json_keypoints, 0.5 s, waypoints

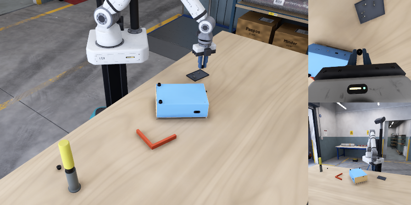R 317 488 150, 1 -1 -100, -29 96 -2, 17. Base. Camera 1716 123 978, -80 6 -60, 8 100 0
{"arm": {"points": [316.6, 489.8, 270.2, 322.8, 470.2, 150.6, 312.1, 505.9, 150.0]}, "base": [0.0, 0.0, 0.000]}

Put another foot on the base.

{"arm": {"points": [405.0, 467.8, 255.2, 411.0, 451.7, 135.6, 402.6, 480.0, 135.0]}}
